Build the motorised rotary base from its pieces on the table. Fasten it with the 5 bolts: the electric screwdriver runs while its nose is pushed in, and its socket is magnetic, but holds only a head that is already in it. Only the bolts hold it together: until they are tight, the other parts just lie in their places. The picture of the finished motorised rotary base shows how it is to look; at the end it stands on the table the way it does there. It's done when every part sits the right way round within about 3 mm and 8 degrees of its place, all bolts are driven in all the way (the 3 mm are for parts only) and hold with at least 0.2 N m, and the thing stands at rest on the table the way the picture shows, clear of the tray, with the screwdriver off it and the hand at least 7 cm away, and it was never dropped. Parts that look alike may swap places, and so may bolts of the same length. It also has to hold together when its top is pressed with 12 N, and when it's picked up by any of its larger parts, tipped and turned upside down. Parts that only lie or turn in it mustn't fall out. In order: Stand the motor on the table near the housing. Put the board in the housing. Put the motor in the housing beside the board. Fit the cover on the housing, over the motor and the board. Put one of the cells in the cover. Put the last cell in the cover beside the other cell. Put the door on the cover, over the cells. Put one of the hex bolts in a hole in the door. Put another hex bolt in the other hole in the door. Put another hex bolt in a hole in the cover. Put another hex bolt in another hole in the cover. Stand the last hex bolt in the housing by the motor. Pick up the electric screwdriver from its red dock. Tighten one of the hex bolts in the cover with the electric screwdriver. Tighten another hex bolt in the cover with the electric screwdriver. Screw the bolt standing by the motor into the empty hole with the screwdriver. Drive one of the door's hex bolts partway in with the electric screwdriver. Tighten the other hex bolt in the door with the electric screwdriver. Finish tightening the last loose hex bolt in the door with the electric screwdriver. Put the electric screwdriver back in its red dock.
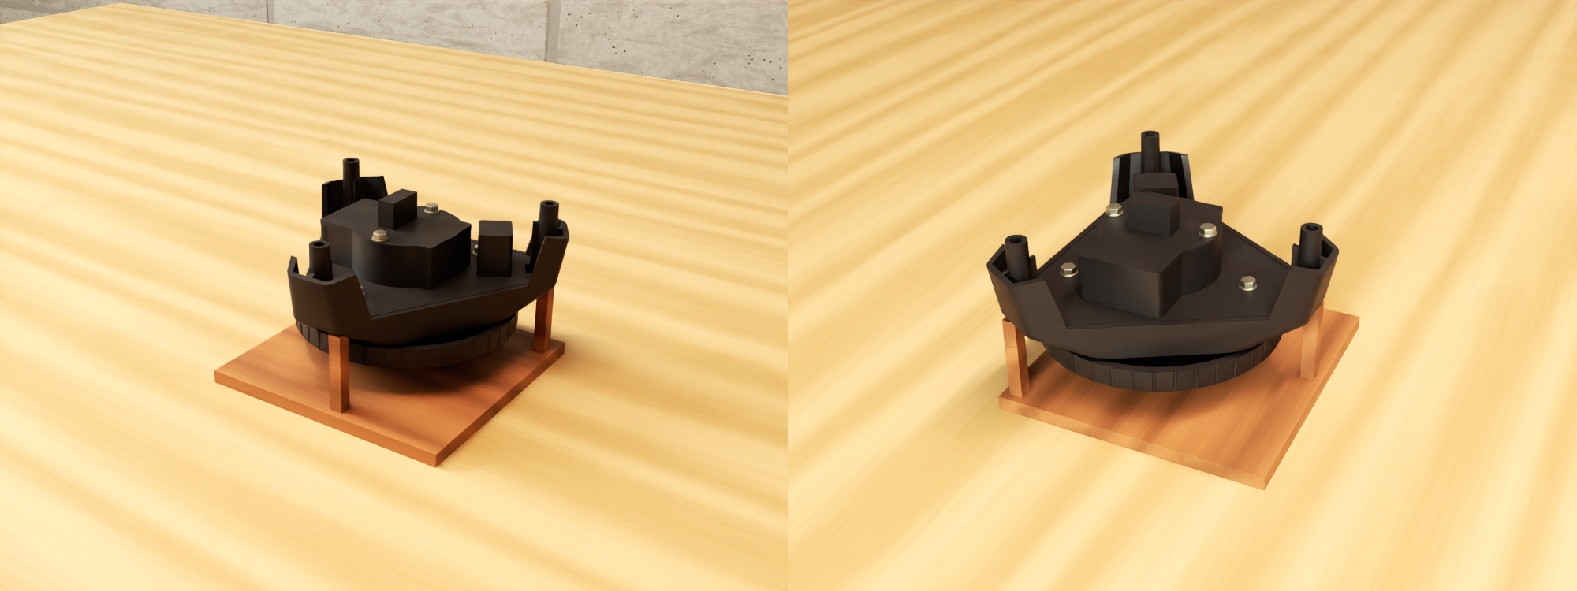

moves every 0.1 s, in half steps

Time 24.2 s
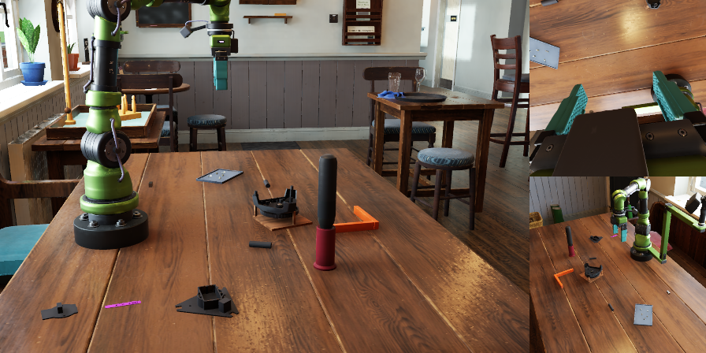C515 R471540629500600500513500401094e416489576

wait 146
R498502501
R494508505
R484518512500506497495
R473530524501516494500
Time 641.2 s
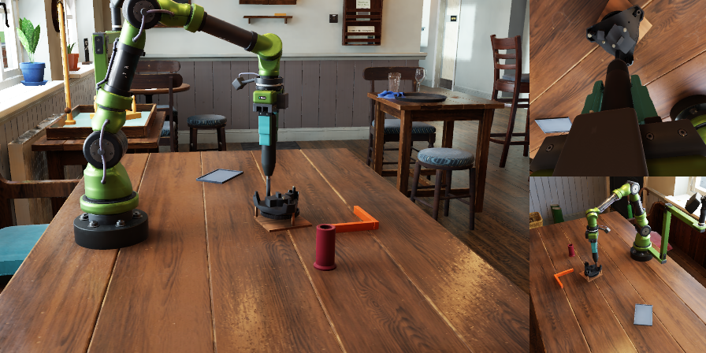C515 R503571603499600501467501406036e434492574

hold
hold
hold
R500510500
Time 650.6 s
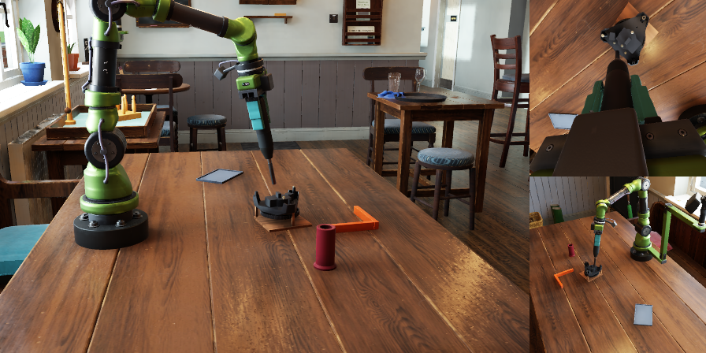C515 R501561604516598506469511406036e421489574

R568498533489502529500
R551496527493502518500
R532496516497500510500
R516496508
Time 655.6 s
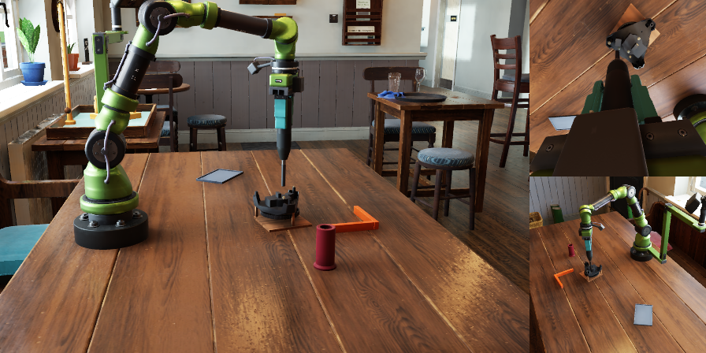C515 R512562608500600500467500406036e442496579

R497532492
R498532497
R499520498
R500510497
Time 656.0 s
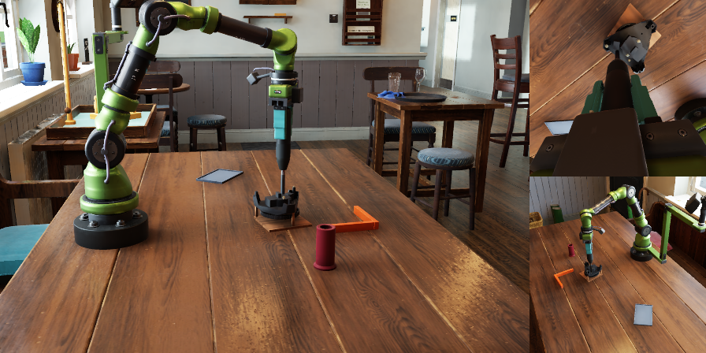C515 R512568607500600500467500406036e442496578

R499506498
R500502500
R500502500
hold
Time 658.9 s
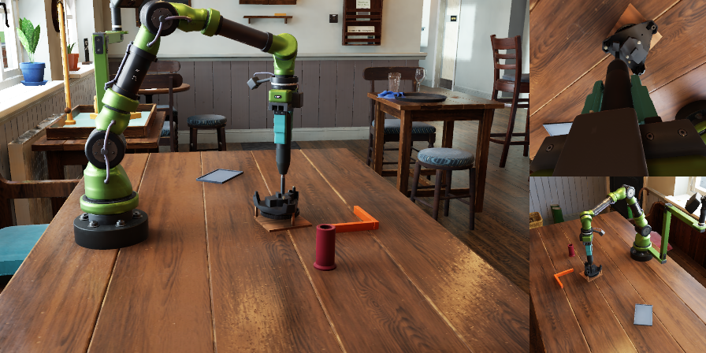C515 R512571607500600500467500406036e443496578

hold
R499512498
hold
R500510500
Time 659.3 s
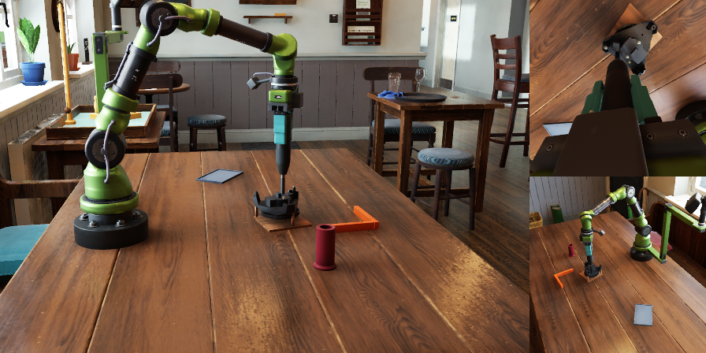C515 R512571607500600500467500406036e442496578

hold
hold
R499510498
R499512498
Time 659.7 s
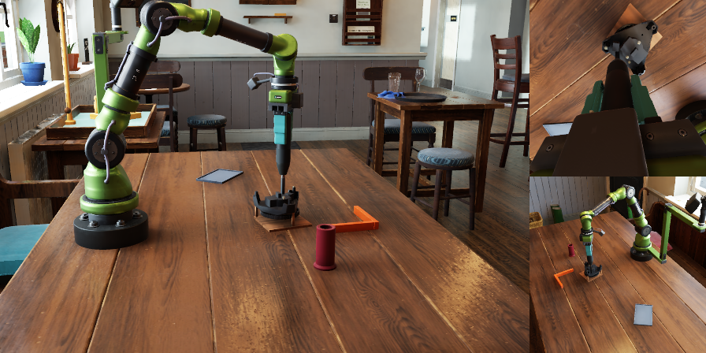C515 R512571607500600500467500406036e443496578

hold
hold
R500510500
hold
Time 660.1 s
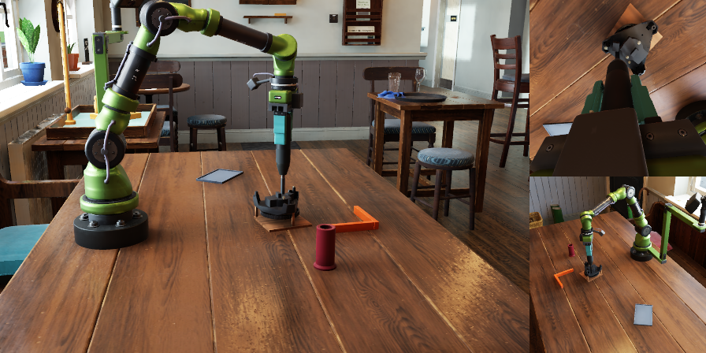C515 R512571607500600500467500406036e443496578

hold
R500512500
hold
hold
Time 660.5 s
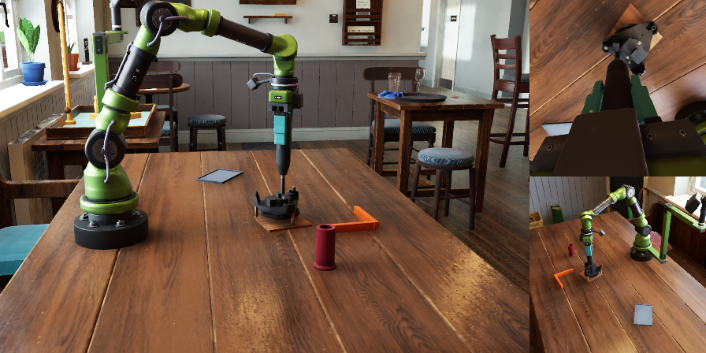C515 R512571607500600500468499405036e443496578

hold
hold
hold
hold
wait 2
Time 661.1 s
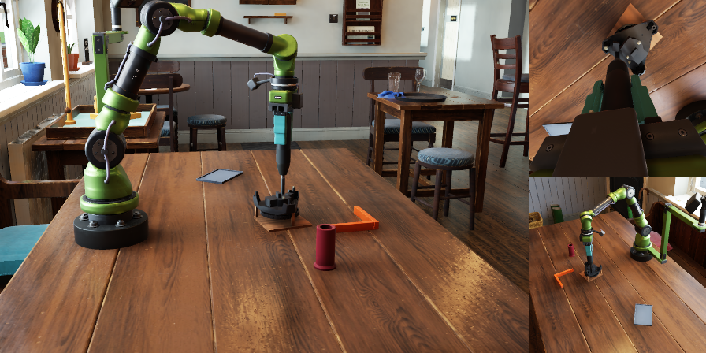C515 R512571607500600500467499406036e443496578

Re495500516
hold
hold
hold
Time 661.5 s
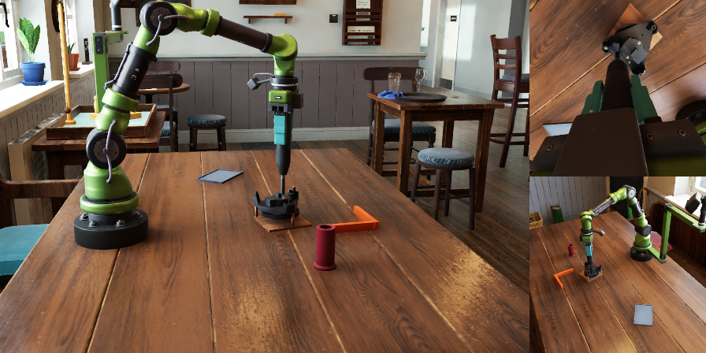C515 R512571607499600500467499406036e442496580

hold
hold
hold
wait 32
R497510500
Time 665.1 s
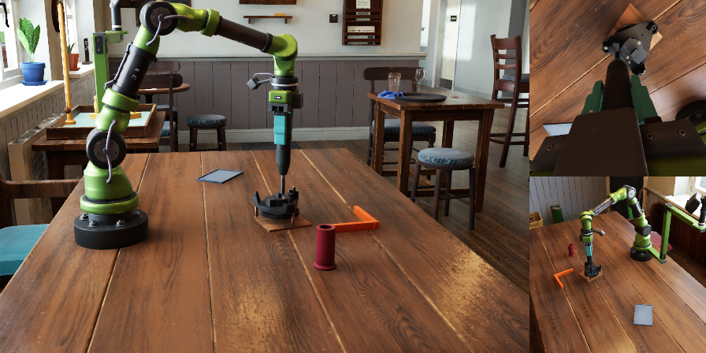C515 R512571607500600500467500406036e442496580

R493508498502500496500
R490506497502500493500
R488504497504500492500
R486504495503500490500
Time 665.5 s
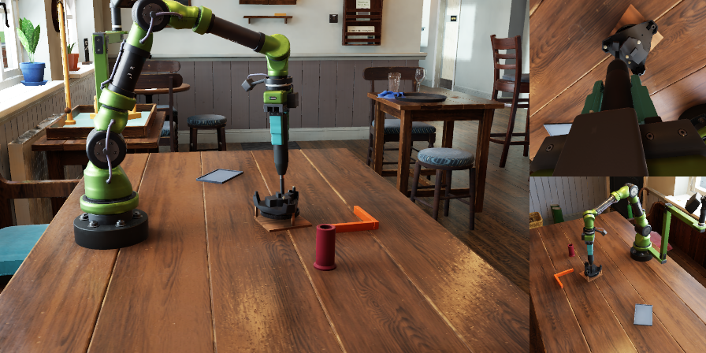C515 R510571606505600502467503406036e438494579

R486506495503500490500
R486506495504500489500
R485506494504500489500
R486506495503500490500
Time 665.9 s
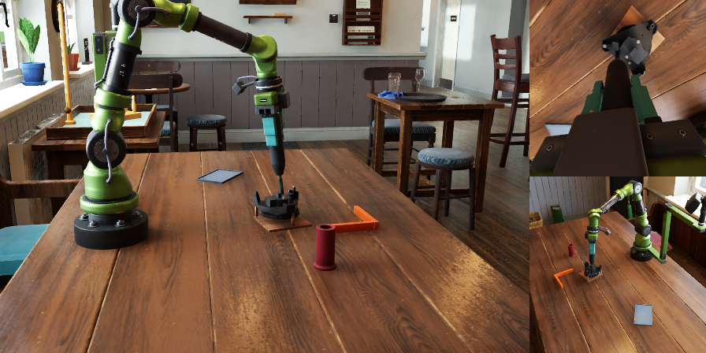C515 R507572605513599505468509406036e431492577

R486506495503498490500
R485506494504498489500
R485508494504500489500
R486508495503500490500
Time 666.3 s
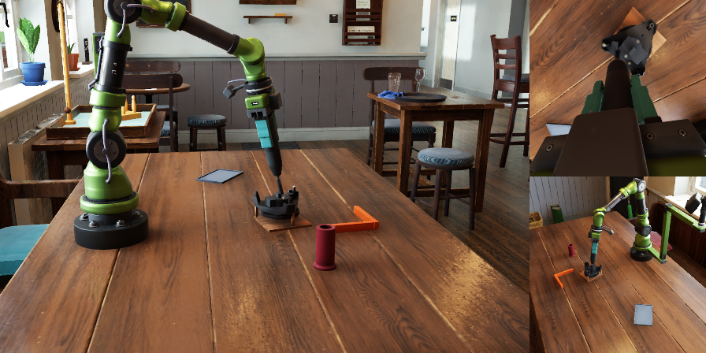C515 R504572604521597508469515406036e424490575

R486506495503500490500
R485508494503500490500
R485508494504500492500
R487508493504500492500
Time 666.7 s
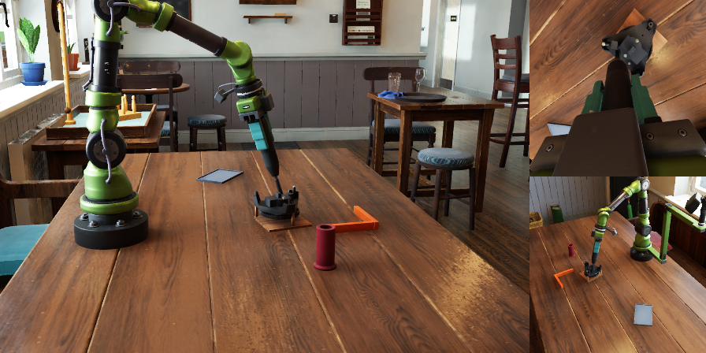C515 R501573603529595511470520407036e417489573

R486508495503500490500
R486508495503500490500
R486508495504502492500
R488508494504502492500
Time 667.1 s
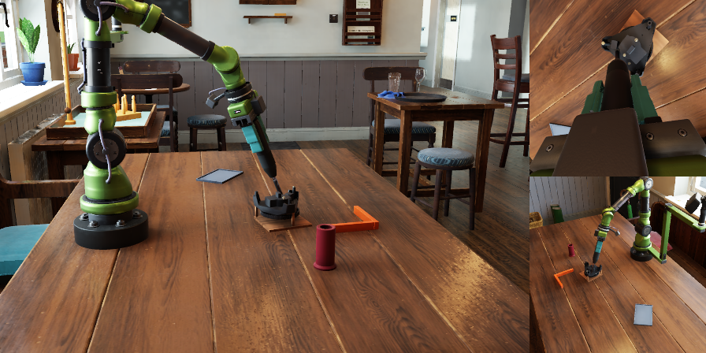C515 R498574602536592514471525408036e411489571

R489504496502500493500
R494494499
R501484502
R507470502500500503500
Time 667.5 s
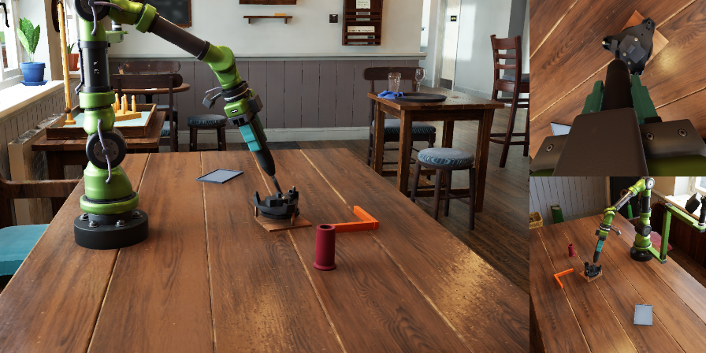C515 R497572602537592514472526408036e408489570

R510460503499500506500
R510452503496500505500
R508444504
R517436509499500506500
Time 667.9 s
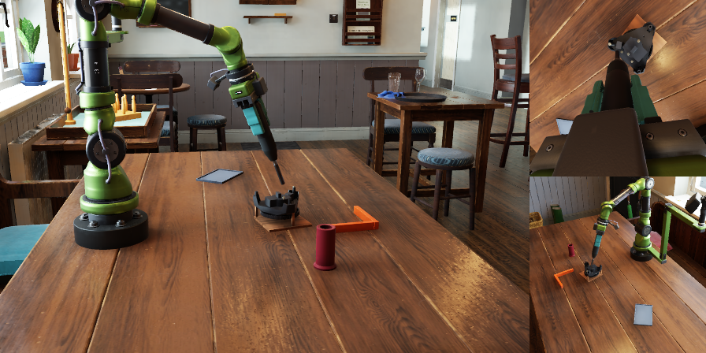C515 R499561603534593513471523407036e409489570

R532432516495498514500
R552448525490498523500
R570476535486500531500
R572494535487500533500
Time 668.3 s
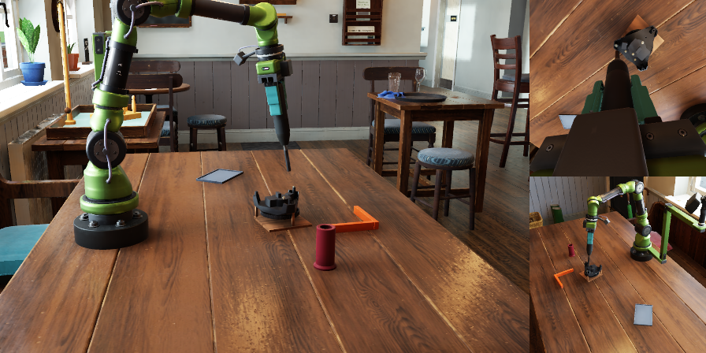C515 R512553608513599504468508406036e428491576

R564498531490500530500
R547496525493502520500
R528496516497502510500
R513494507
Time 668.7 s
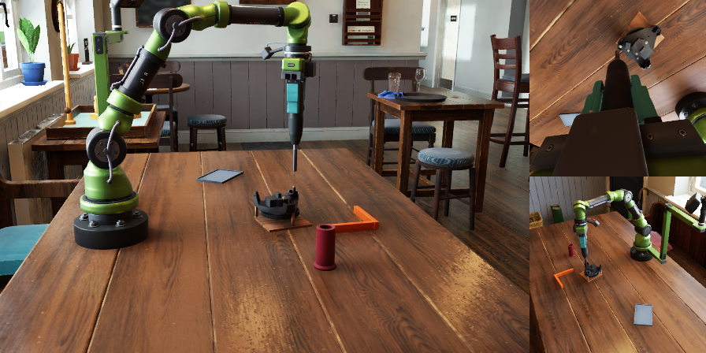C515 R520553613499600500467500406036e449500583

hold
hold
hold
hold
hold
hold
hold
hold
hold
hold
hold
hold
hold
hold
hold
R500498500
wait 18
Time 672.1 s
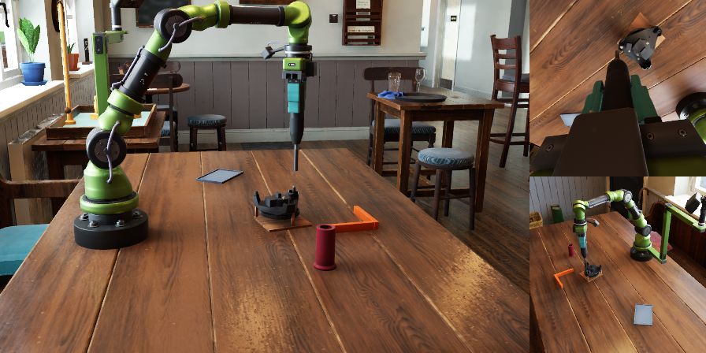C515 R520552613500600500467500406036e449500584

R499504498
R497514492
R496526488
R496536488
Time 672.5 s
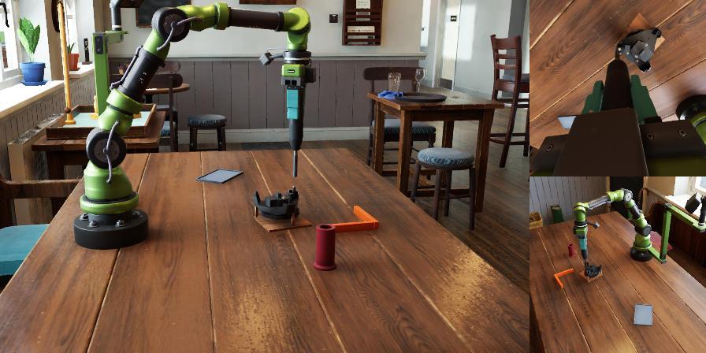C515 R520557611500600500467500406036e448499583

R497536490
R500524493
R499512498
R500508500
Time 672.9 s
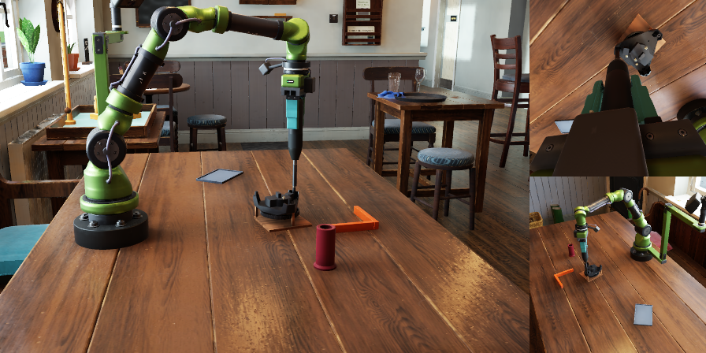C515 R520562610500600500467500406036e448499582

hold
hold
R498504501
hold
hold
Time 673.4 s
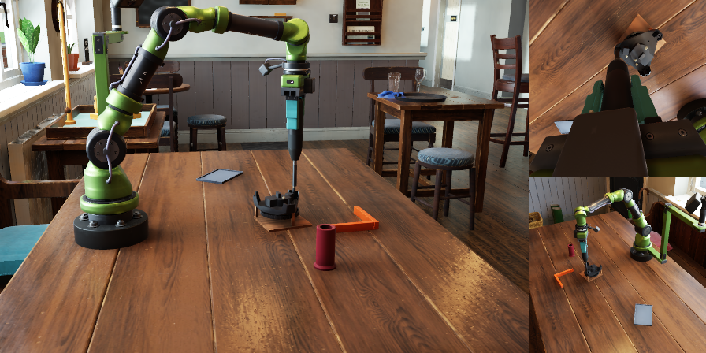C515 R520562610500600500467500406036e448499582

R500504500
R500506500
hold
R500506500
R500508500
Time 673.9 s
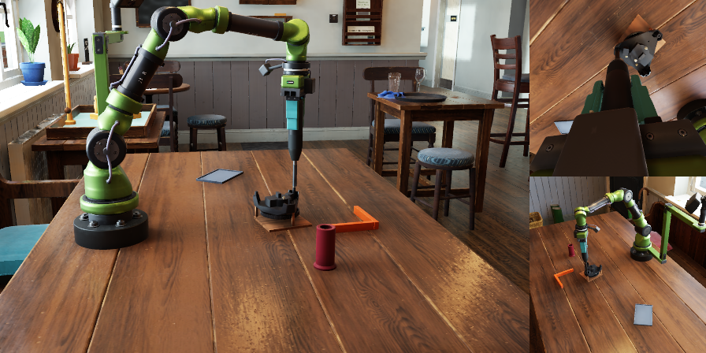C515 R520563610500600500467500406036e448499582

hold
R498506501500500500500
R500504500
hold
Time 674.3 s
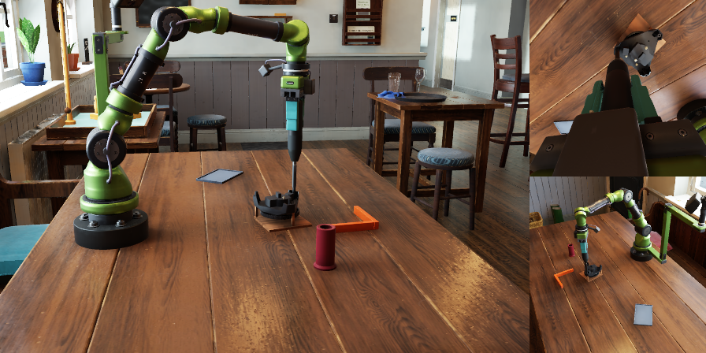C515 R519563610500600500467500406036e448499582

hold
hold
hold
hold
hold
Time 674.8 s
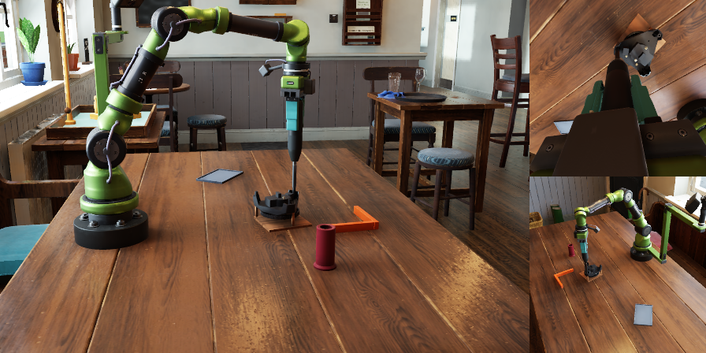C515 R519563610500600500467500406036e448499582

hold
R500500500
R500494500
R500486500
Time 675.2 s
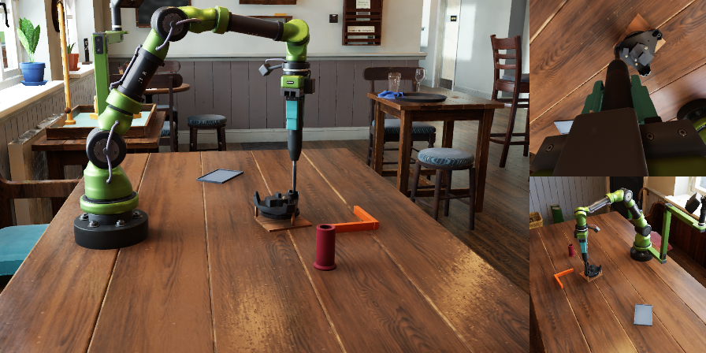C515 R519563610500600500467500406036e448499582

R501478502
R502472506
R503470508
R504466512
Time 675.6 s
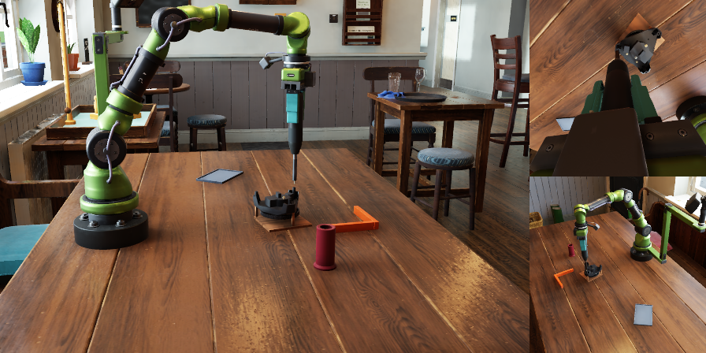C515 R520558611500600500467500406036e448499583

R504466512
R503476510
R504486505
R501492502
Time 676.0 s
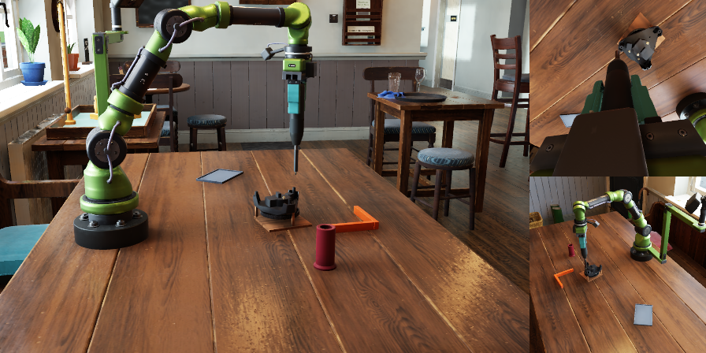C515 R521553613500600500467500406036e449500584

hold
hold
hold
hold
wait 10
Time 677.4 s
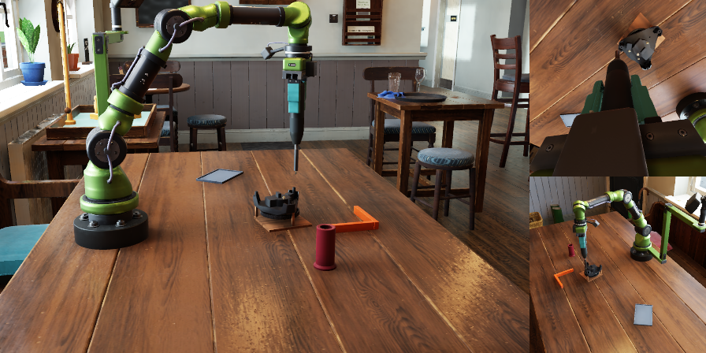C515 R521553613500600500467500406036e449500584

hold
hold
hold
hold
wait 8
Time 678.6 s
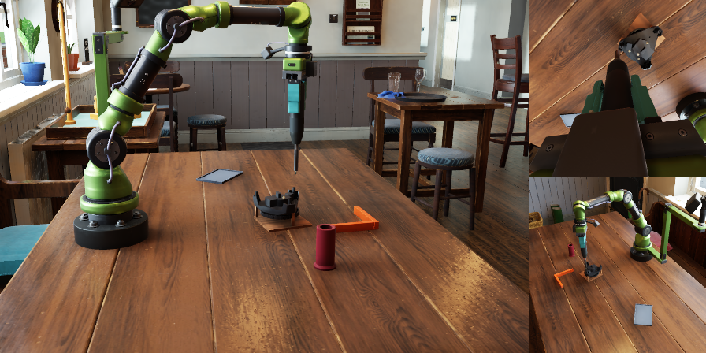C515 R521553613500600500467500406036e449500584

hold
hold
hold
hold
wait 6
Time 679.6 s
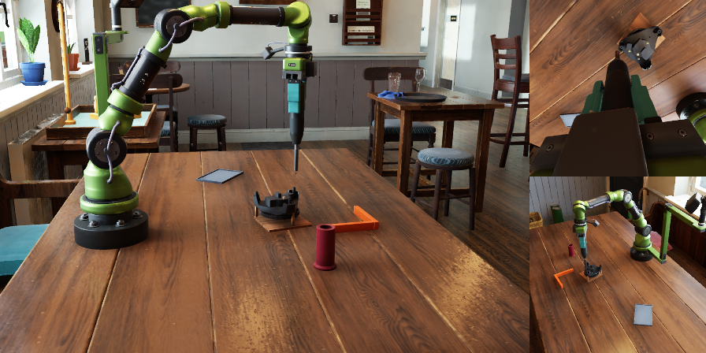C515 R521553613500600500467500406036e449500584

hold
hold
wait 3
R498498494
R494500482
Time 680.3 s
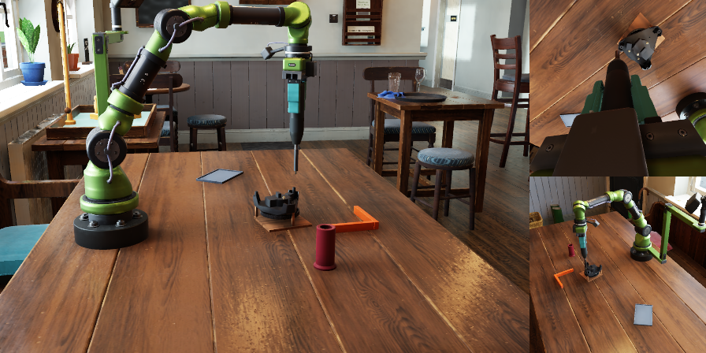C515 R520553613500600500467500406036e449500584

R489504463
R484508447
R480512432
R478514429
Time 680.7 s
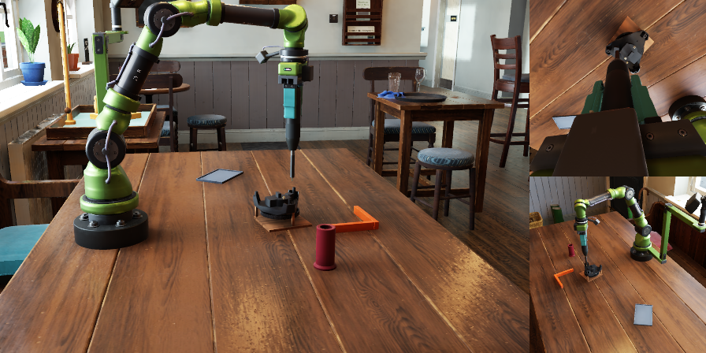C515 R517555602500600500467500406036e443496579

R478512436
R485508451
R491504469
R493500485
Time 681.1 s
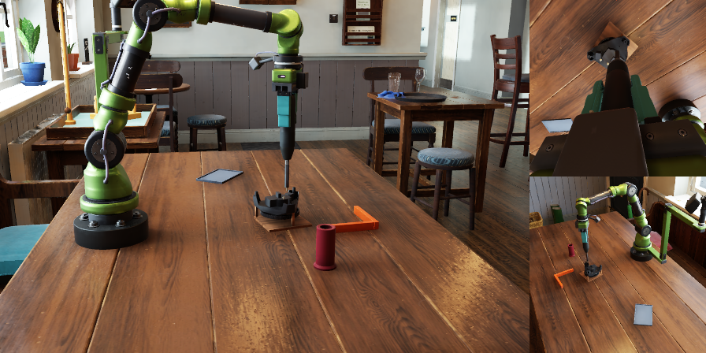C515 R514558591500600500467500406036e438494575

R498498494
hold
hold
hold
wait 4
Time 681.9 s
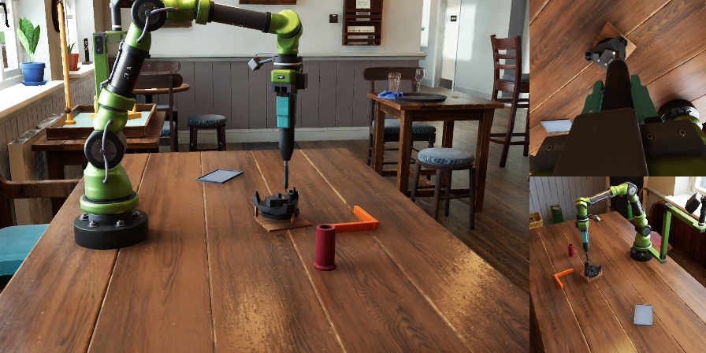C515 R513558590500600500467500406036e438494575

hold
hold
hold
hold
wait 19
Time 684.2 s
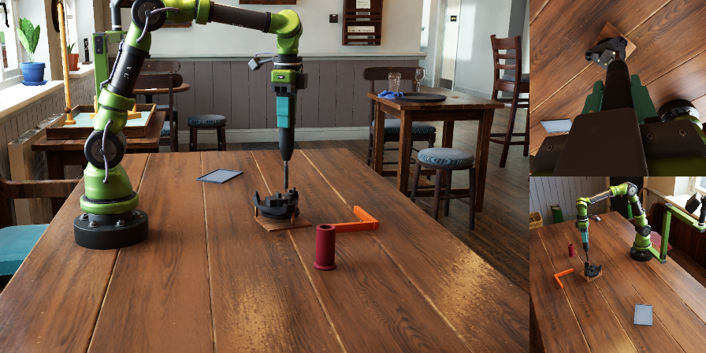C515 R513558590500600500467500406036e438494575

hold
hold
hold
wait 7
R497500500
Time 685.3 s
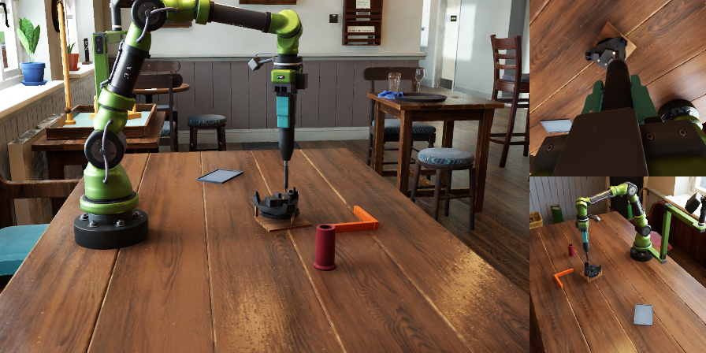C515 R513558590500600500467500406036e438494575

R493504498502500496500
R486512495503500490500
R480520493506500485500
R476524491507500482500
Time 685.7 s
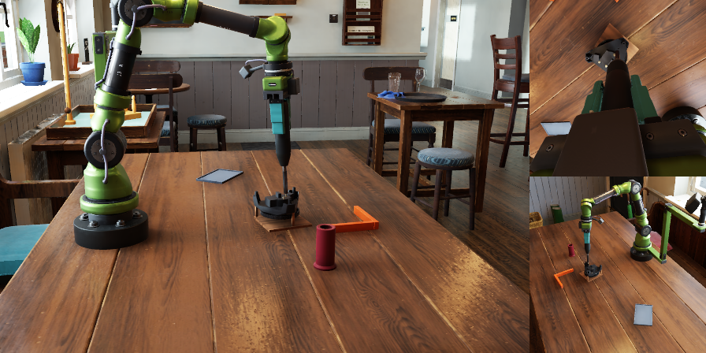C515 R510562589509600503467506406036e431492574

R474526489507500482500
R476526491508500484500
R481520492506500488500
R488512494502500493500
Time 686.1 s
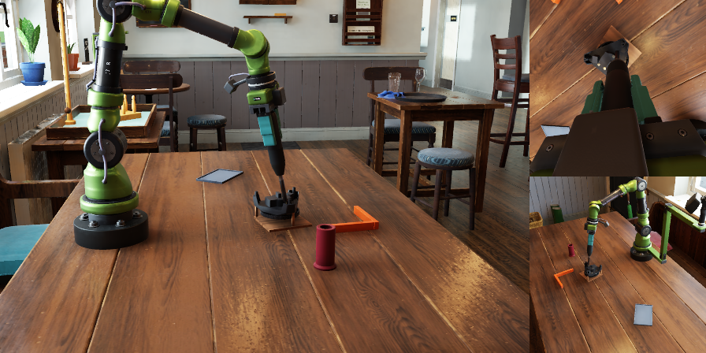C515 R505568587520598508468514406036e421489572

R493504498500500497500
hold
hold
hold
hold
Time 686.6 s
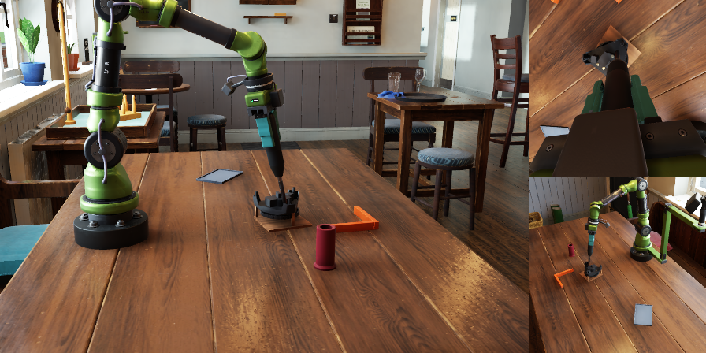C515 R505568587520598508468514406036e420489572

hold
hold
hold
hold
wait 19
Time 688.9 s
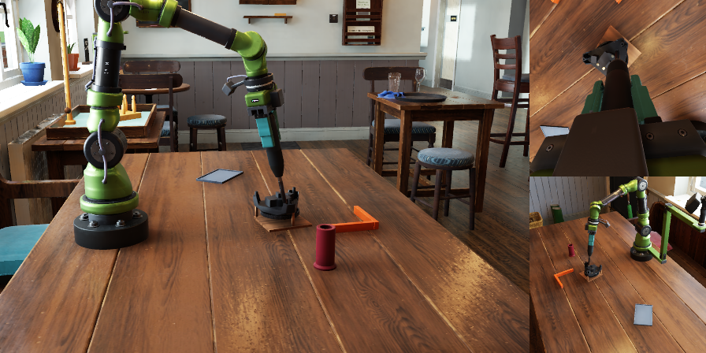C515 R505568587520598508468514406036e420489572

hold
hold
hold
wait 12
R502498499
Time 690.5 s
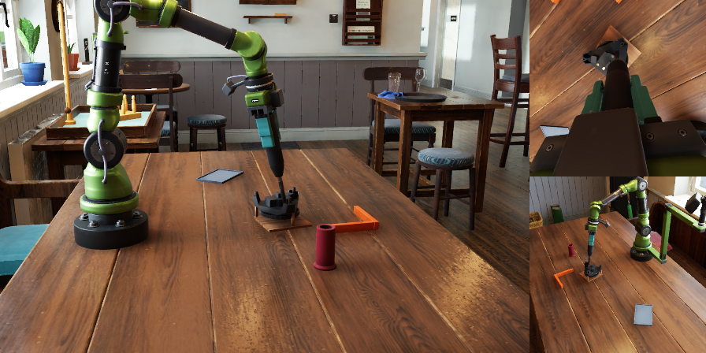C515 R505568587520598508468514406036e420489572

R502502499
R502504499
R502504499
hold
